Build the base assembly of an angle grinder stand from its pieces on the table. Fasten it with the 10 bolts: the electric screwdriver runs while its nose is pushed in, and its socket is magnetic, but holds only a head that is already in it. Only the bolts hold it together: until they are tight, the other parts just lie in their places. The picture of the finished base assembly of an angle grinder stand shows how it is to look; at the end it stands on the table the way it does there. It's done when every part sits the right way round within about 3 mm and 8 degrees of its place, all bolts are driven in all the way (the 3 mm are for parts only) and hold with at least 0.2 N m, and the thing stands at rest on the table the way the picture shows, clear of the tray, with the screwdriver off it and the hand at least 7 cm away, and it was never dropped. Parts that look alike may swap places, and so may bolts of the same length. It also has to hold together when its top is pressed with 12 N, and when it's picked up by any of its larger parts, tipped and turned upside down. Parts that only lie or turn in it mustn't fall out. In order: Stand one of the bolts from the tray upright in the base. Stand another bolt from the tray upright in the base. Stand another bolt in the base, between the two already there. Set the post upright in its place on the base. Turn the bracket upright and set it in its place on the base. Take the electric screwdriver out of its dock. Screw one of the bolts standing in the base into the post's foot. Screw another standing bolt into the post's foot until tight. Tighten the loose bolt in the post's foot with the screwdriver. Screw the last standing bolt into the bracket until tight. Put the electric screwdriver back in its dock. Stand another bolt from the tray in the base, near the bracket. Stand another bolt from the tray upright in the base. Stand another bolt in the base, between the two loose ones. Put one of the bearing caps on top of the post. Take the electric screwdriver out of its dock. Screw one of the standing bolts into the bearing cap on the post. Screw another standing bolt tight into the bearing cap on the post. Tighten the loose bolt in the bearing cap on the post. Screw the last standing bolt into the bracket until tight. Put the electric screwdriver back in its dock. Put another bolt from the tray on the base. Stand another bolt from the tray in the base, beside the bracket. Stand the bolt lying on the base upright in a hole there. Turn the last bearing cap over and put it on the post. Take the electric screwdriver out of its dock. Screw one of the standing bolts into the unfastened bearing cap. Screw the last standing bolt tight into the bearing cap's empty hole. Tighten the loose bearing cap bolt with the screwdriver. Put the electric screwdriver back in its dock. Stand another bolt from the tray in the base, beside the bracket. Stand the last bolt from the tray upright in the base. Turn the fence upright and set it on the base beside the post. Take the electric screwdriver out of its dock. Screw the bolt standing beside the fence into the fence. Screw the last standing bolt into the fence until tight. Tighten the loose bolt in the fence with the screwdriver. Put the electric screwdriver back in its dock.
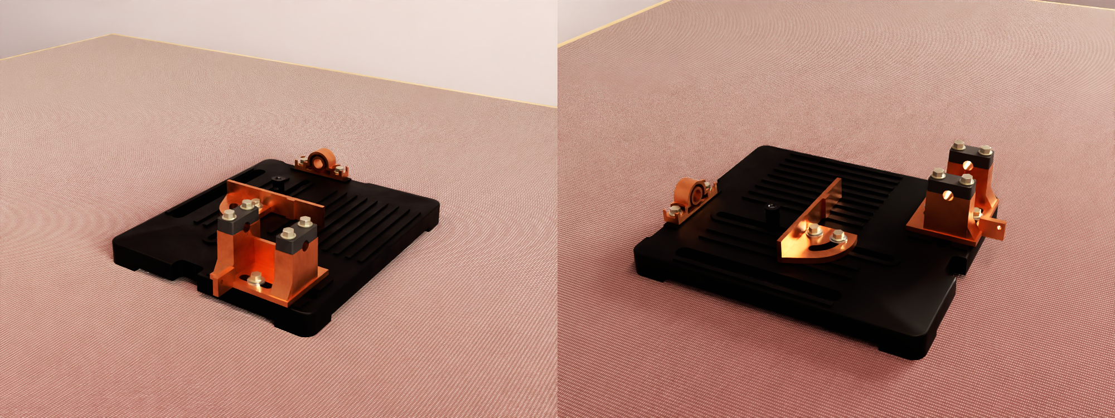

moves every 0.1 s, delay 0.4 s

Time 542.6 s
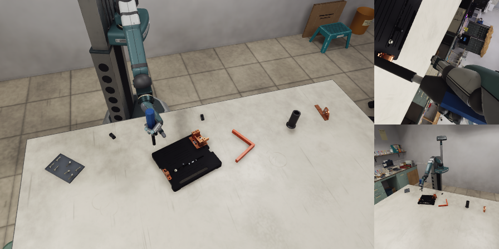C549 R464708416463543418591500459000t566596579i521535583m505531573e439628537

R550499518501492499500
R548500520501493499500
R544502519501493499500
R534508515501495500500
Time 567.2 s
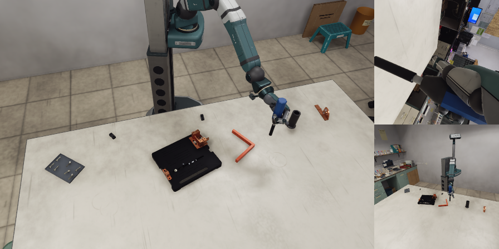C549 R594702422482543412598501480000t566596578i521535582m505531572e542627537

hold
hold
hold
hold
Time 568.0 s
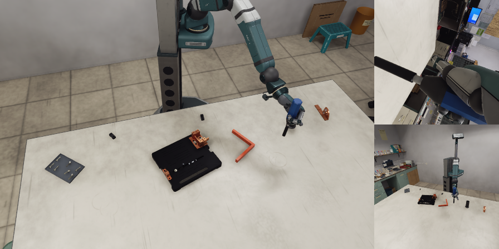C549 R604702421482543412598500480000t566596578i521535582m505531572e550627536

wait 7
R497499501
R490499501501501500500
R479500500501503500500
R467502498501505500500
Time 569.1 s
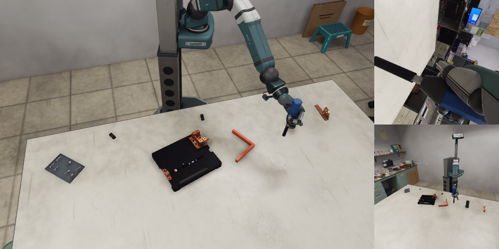C549 R604702421482543412598500480000t566596578i521535582m505531572e550627536

R458504497501506500500
R453505497500507500500
R450505498501507500500
R449504500501507500500
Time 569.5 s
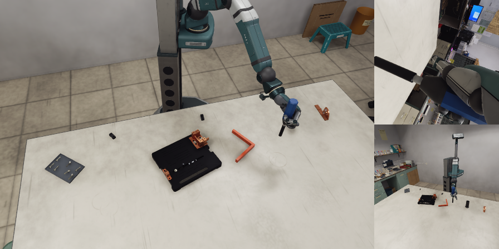C549 R596703421478544413597501476000t566596578i521535582m505531572e547625536

R450503501501507500500
R451504503501507500500
R452504504501507500500
R452504506501507500500
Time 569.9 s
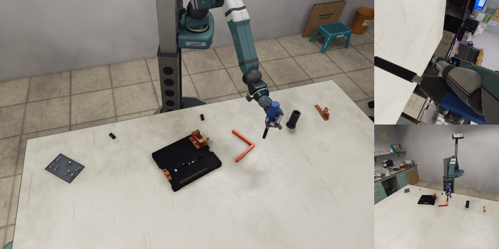C549 R573705420469544416594501466000t566596578i521535582m505531572e540621536

R453503508501507500500
R453504508501507500500
R453506509501507500500
R454506510500507500500
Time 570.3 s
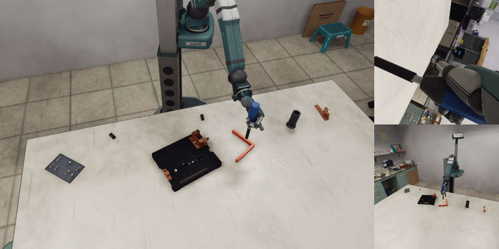C549 R556707422462544419591501458000t566596578i521535582m505531572e533618536

R455504512500507500500
R456504513501507500500
R456504514501507500500
R457503515501507500500
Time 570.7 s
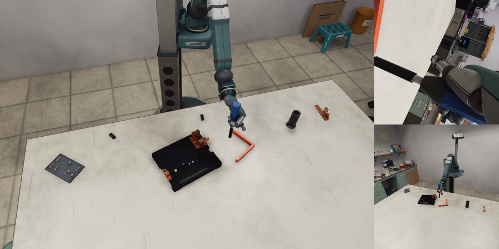C549 R538710426454544423586501450000t566596578i521535582m505531572e526615536

R461504515501507500500
R467508513501506500500
R475514510501504500500
R486520506501503500500
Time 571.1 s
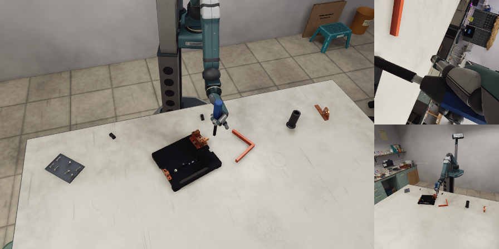C549 R520711432447544427581501441000t566596578i521535582m505531572e520613538

R494521503
R498516501
R500509501
R500503501500500499500
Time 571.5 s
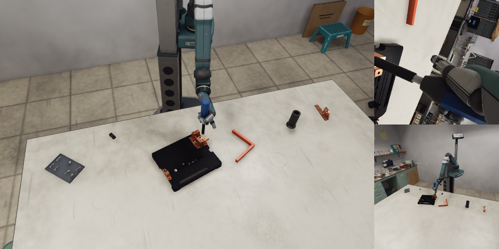C549 R510717436443545431577501437000t566596578i521535582m505531572e516615536

hold
hold
hold
hold
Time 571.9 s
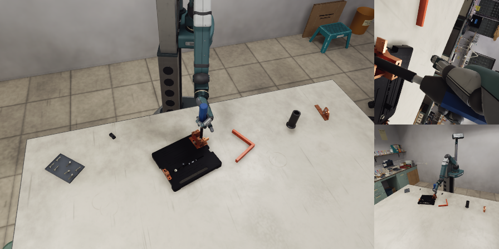C549 R509722437443545431577501436000t566596578i521535582m505531572e516618534

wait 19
R501500500
R502503500500500499500
R502505500499500499500
R501505500
R501504500
hold
R501504500
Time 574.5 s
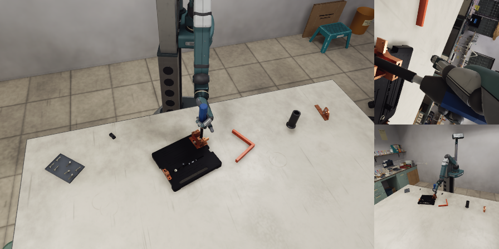C549 R509723437443544431577500436000t566596578i521535582m505531572e516619533

hold
R500504501
R500504500i501500489
R500502501
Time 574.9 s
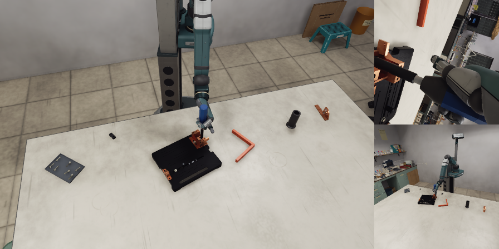C549 R510724436443544431577500436000t566596578i521534582m504531572e516620532

R500502501
hold
hold
hold
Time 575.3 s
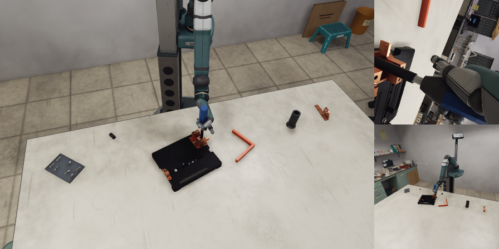C549 R510725436443544431577500436000t566596578i521534582m504531572e516620532

hold
hold
hold
hold
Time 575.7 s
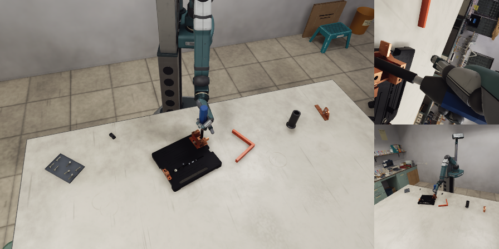C549 R510725436443544431577500436000t566596578i521534582m504531572e516620532

hold
hold
hold
hold
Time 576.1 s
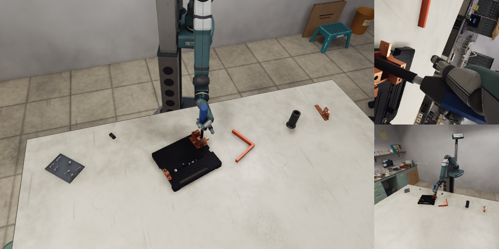C549 R510725436443544431577500436000t566596578i521534582m504531572e516620532

hold
hold
hold
hold
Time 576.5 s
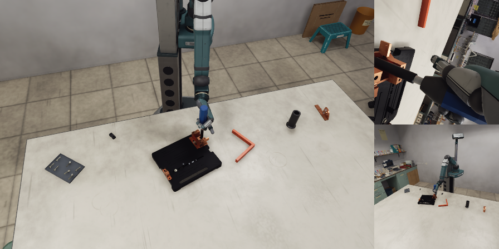C549 R510725436443544431577500436000t566596578i521534582m504531572e516620532

hold
hold
hold
hold
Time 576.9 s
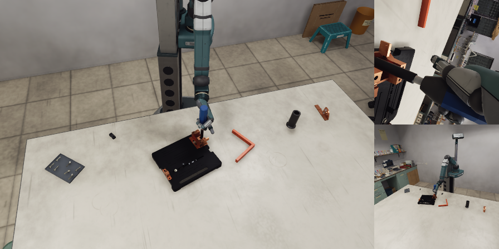C549 R510725436443544431577500436000t566596578i521534582m504531572e516620532

hold
hold
R500504500
hold
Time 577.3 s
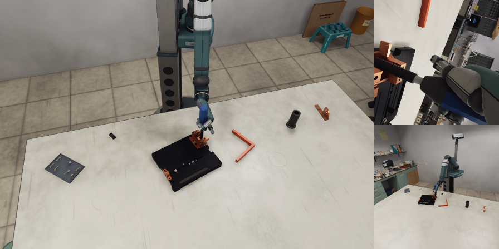C549 R510725436443544431577500436000t566596578i521534582m504531572e516620532

R500504500
hold
hold
R499503501
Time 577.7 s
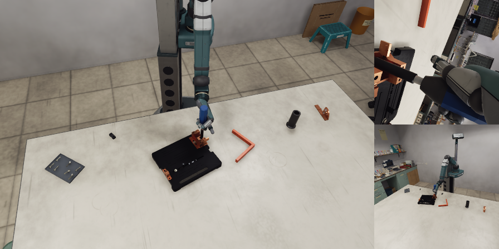C549 R510725436443544431577500436000t566596578i521534582m504531572e516621532

hold
R499504500
hold
hold
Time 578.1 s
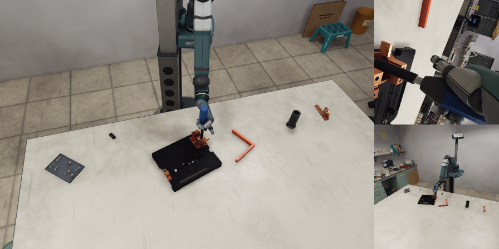C549 R510725436443545431577500436000t566596579i521534582m504531572e516621532

R499503501
R499504501
hold
hold
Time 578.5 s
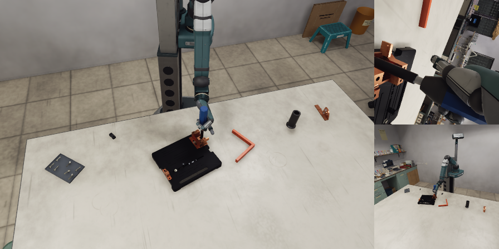C549 R510726436443545431577500436000t566596578i521534582m504531572e516621531

hold
hold
R499504501
hold
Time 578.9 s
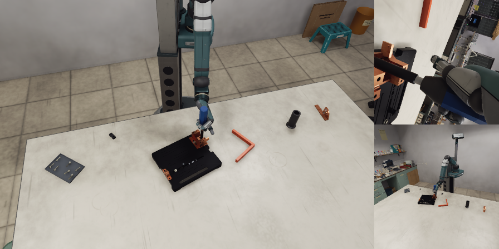C549 R510726436443545431577500436000t566596579i521534582m504531572e516621531

R498504501
hold
hold
hold
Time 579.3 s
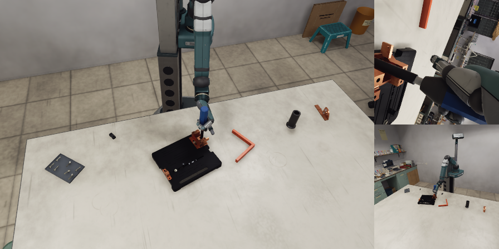C549 R510726436443545431577500436000t566596579i521534582m504531572e516621531

hold
R499504501
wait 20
R499503500
R499501500
R499497500
R498494500
R498489500
R499482500
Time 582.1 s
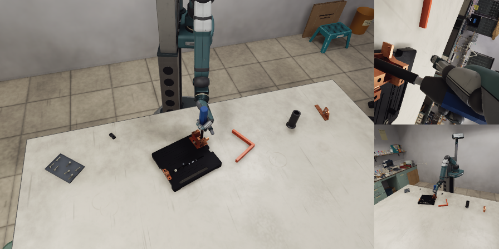C549 R510726436443545431577500436000t566596579i521534582m504531572e516621531

R500481501
R500486501
R500492500
R500496500
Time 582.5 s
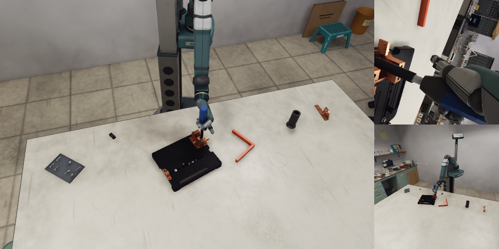C549 R509722436443544431577500436000t567596578i521534582m504531572e516618533

hold
hold
hold
hold
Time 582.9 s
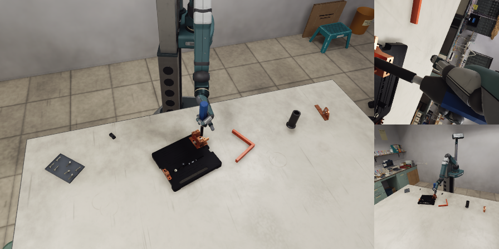C549 R509718436443544431577500436000t567596578i521534582m504531572e516616535

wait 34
R501496500
R501492500
R498486496
R493483491501501499500
R487482481501502499500
R481485472500503499500
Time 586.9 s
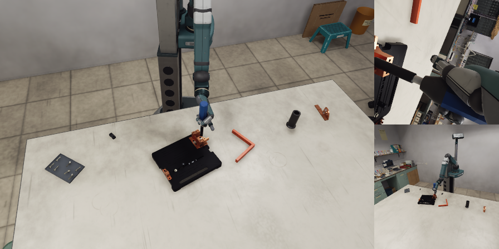C549 R509717436443544431577500436000t567596578i521534582m504531572e516615536

R476488465500504499500
R475489462501504499500
R474491462501504499500
R474496464500504500500
